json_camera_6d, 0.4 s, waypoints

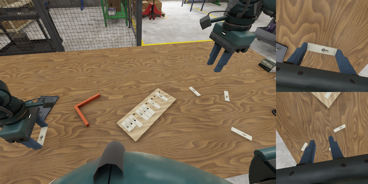R 268 -95 424, 0 70 72, -14 -71 69, 34. L -345 151 427, -2 70 71, 27 69 -67, 72. Base. Camera 481, 0 -69 -72
{"right": {"position": [0.268, -0.095, 0.424], "rotation": [-0.990, 0.097, -0.098, -0.138, -0.712, 0.688], "gripper": 0.034}, "left": {"position": [-0.345, 0.151, 0.427], "rotation": [0.964, -0.175, 0.201, 0.265, 0.689, -0.675], "gripper": 0.072}, "base": [0.000, 0.000, 0.000]}

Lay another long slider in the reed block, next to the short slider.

{"right": {"position": [0.267, -0.096, 0.423], "rotation": [-0.990, 0.097, -0.098, -0.138, -0.712, 0.688], "gripper": 0.034}, "left": {"position": [-0.272, 0.136, 0.441], "rotation": [0.962, 0.203, -0.180, -0.271, 0.683, -0.678], "gripper": 0.068}, "base": [0.000, 0.000, 0.000]}
